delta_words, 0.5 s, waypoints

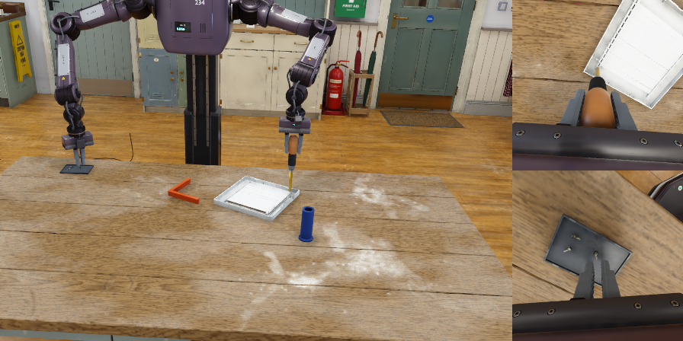R -687 826 1804, 0 100 0, 82 0 58, 10. L 159 674 1641, 0 100 0, -100 0 6, 35. Base. Camera 862, 2 42 91, 100 -4 0

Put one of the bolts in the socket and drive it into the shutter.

R right 0 tipaway 0 open 1 L down 6 away 1 tipaway 0 close 10 B500500500
